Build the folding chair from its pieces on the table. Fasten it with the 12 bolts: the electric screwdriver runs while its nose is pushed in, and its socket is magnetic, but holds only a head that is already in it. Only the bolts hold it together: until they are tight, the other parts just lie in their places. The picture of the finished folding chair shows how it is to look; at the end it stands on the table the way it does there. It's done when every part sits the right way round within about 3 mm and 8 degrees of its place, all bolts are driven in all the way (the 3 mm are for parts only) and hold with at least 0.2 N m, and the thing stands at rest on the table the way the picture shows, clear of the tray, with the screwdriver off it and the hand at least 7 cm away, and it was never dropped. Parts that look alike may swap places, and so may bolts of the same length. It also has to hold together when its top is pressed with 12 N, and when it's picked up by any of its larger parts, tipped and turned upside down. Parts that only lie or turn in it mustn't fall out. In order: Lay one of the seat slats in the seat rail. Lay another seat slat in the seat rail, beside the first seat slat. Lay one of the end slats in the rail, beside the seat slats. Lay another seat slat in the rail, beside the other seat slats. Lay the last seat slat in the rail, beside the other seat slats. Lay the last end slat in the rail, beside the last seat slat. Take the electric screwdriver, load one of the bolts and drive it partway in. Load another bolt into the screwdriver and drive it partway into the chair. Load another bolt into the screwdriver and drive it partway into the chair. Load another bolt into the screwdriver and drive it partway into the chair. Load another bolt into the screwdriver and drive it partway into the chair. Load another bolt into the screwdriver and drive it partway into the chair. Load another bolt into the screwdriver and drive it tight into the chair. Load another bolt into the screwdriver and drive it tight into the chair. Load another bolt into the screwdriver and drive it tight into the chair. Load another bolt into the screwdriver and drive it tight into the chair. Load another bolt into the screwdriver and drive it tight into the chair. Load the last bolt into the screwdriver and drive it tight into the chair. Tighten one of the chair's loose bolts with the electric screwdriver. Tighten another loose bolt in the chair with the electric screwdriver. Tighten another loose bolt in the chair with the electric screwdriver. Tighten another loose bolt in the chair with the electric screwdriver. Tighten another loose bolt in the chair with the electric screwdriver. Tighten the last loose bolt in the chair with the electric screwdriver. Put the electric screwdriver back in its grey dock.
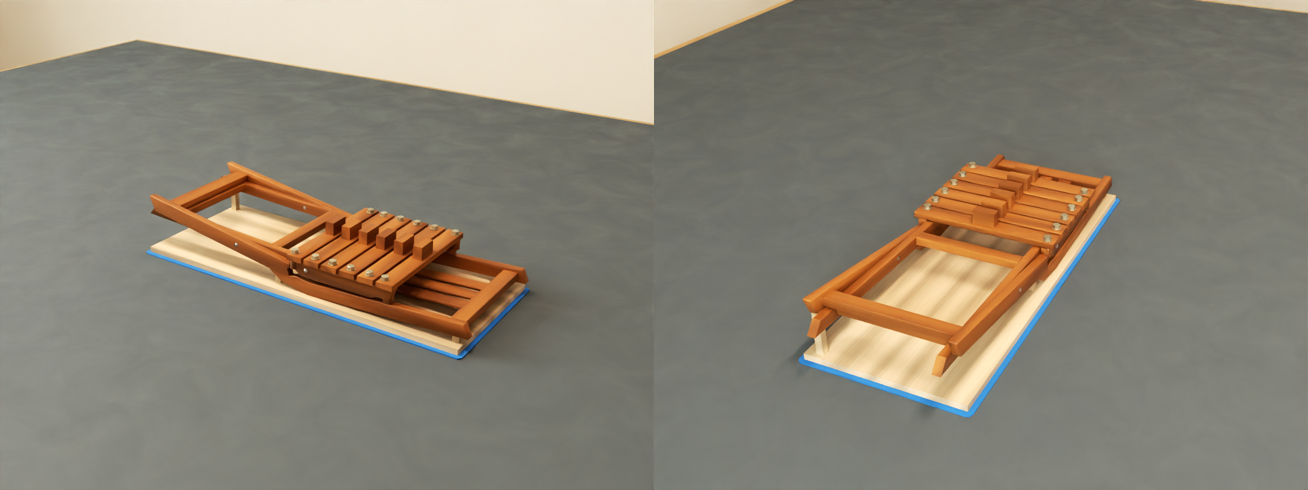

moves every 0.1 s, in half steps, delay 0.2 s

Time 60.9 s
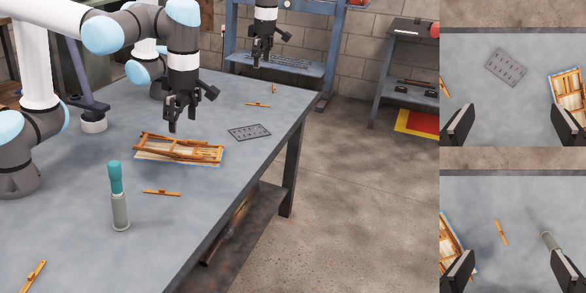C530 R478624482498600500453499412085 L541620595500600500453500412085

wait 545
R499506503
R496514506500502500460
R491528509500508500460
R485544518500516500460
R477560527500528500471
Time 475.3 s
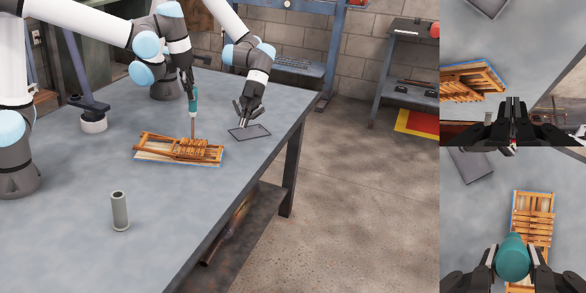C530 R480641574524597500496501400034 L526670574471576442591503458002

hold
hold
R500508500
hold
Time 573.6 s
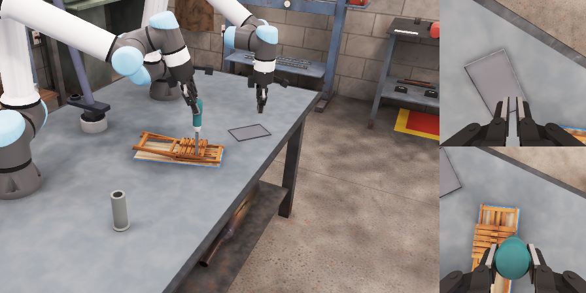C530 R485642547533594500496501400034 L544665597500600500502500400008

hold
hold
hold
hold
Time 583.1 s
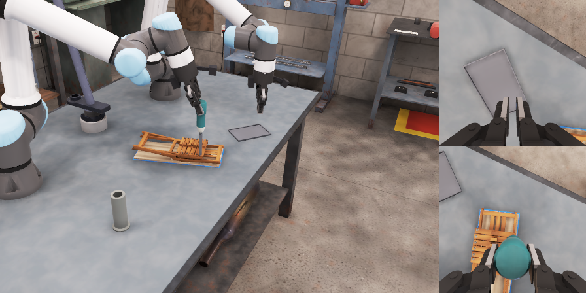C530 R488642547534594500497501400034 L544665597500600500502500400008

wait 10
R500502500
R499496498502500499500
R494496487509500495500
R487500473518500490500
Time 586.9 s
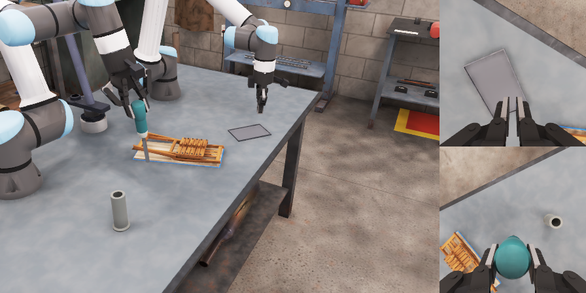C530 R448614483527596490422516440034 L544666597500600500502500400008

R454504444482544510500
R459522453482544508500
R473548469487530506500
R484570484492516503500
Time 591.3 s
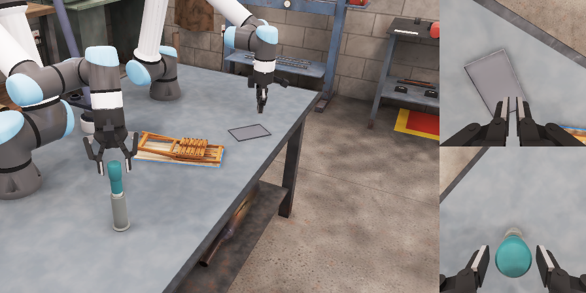C530 R435649467509594466402501478056 L544666597500600500502500400008

R492438520
R490430520
R492434515
R497444509
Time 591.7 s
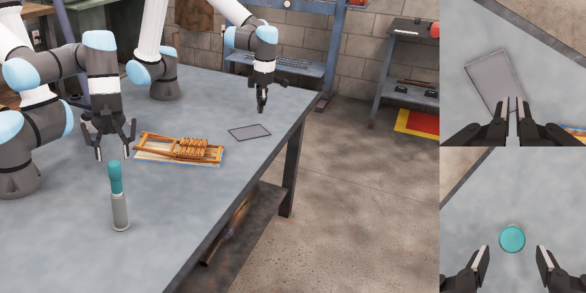C530 R434639470509594466402501478056 L544666597500600500502500400008

R500458506
R499476503
hold
R500502500
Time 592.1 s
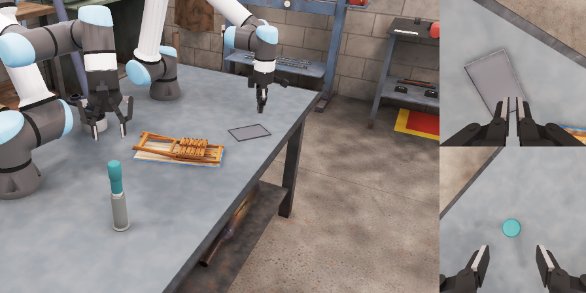C530 R433626473509594466402501478056 L544666597500600500502500400008

hold
hold
hold
hold
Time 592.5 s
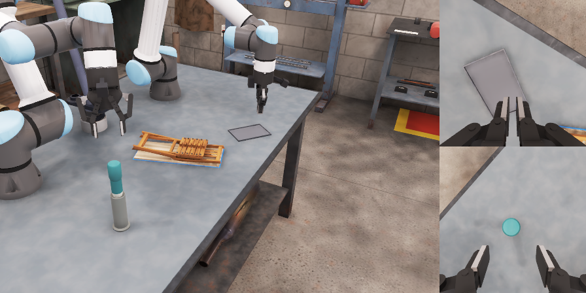C530 R433625473509594466402501478056 L544666597500600500502500400008

hold
hold
hold
hold
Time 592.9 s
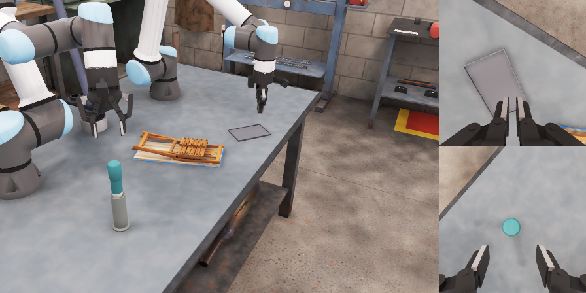C530 R433625473509594466402501478056 L544666597500600500502500400008

hold
hold
hold
hold
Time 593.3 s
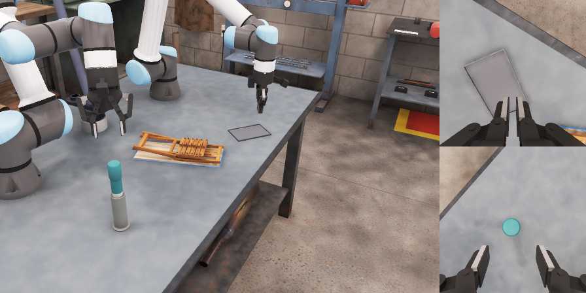C530 R433625473509594466402501478056 L544666597500600500502500400008

done
